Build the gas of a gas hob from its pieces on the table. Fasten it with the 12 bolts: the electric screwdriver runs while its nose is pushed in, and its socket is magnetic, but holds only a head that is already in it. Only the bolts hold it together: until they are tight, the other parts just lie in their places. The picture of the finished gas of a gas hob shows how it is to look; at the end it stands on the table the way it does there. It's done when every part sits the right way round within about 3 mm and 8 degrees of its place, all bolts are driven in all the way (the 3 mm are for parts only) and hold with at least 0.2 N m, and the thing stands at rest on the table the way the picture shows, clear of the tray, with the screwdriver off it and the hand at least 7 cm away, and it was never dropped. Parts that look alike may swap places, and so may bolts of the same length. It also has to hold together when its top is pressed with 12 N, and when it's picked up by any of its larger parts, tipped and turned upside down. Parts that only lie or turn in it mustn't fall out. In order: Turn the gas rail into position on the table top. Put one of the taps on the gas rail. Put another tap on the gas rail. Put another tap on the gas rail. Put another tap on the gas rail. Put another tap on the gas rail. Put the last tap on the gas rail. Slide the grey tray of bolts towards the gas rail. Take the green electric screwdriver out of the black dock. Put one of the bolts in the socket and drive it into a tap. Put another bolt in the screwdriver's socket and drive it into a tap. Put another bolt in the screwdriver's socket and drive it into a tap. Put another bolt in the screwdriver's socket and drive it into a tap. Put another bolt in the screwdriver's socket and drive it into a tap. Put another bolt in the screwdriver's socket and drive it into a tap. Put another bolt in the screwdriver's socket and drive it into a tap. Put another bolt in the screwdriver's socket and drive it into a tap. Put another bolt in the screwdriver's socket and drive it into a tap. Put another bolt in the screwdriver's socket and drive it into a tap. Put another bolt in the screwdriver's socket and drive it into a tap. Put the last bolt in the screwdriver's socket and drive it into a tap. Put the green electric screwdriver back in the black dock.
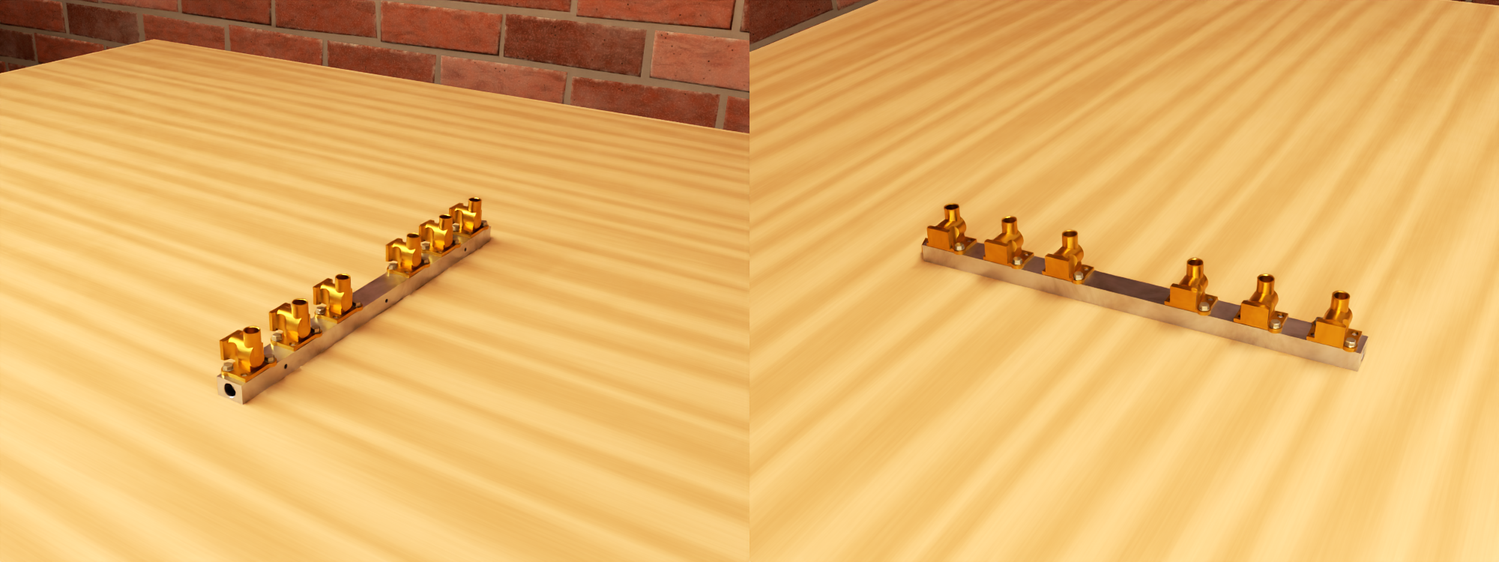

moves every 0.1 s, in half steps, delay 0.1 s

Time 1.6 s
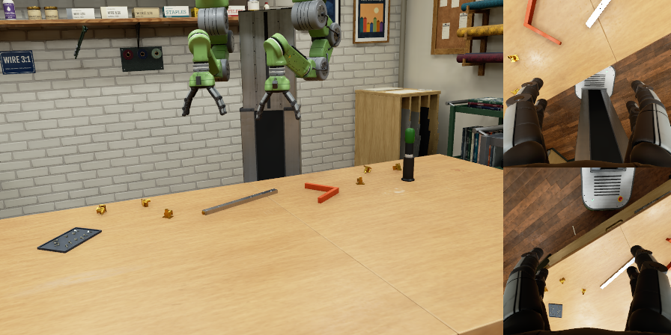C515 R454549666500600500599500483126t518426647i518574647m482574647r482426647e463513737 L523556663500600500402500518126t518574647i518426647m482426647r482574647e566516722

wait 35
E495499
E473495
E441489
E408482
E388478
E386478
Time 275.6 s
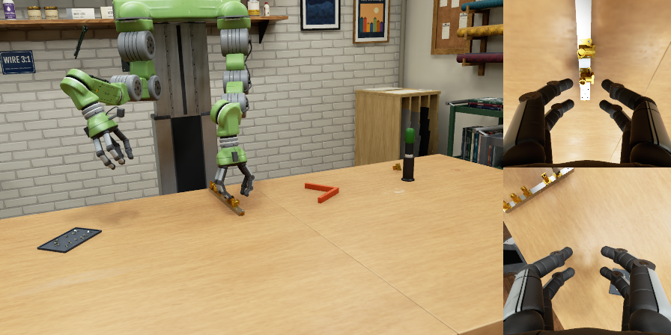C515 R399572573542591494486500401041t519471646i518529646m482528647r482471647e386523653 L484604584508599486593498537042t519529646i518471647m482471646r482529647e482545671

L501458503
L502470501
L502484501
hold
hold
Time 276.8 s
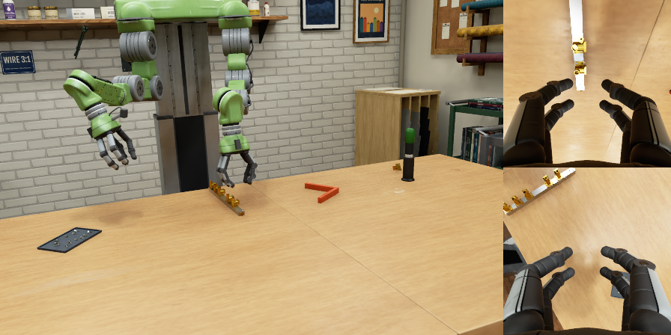C515 R403572575543590494486500401041t519471646i518529646m482528647r482471647e390523654 L489596586509599487593497537042t519529646i518471647m482471646r482529647e486542672

B499557499
B498562499
B498564499
B498562499
B499556499
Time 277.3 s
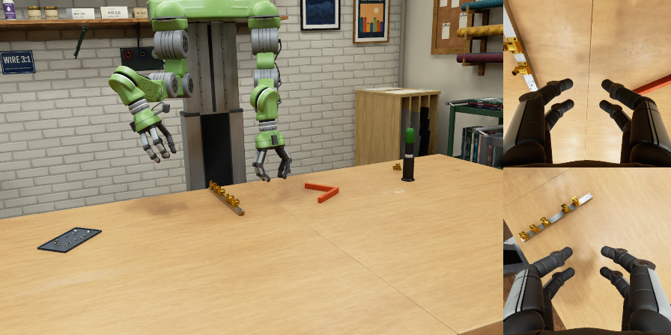C515 R433571588542591494486500401041t519471646i518529646m482528647r482471647e417523666 L518596598508599486593498537042t519529646i518471647m482471646r482529647e512542683

B499548500
B499537500
B499524500
B500511500
hold
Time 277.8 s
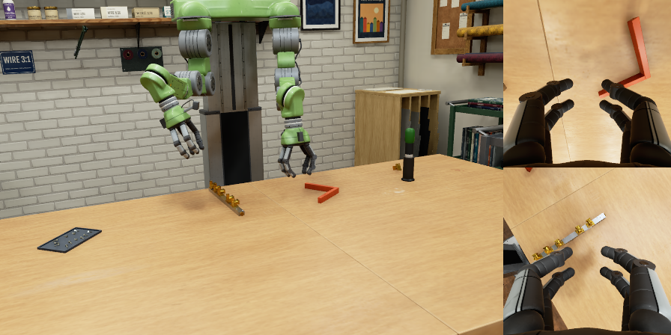C515 R452571596541591494486499401041t519471646i518529646m482528647r482471647e438523675 L537596606507599486593498537042t519529646i518471647m482471646r482529647e533542692

hold
hold
hold
hold
hold
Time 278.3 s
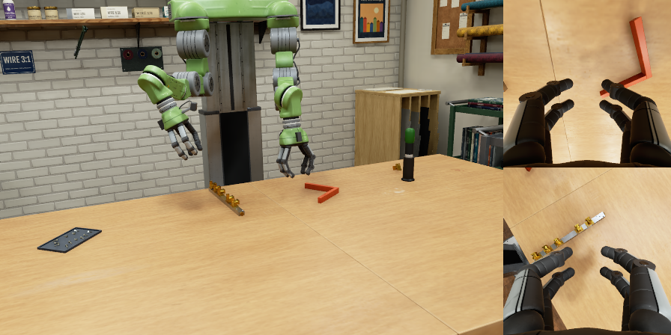C515 R450572595542591494486500401041t519471646i518529646m482528647r482471647e438523675 L536596606508599486593497537042t519529646i518471647m482471646r482529647e534542692

hold
hold
hold
hold
hold
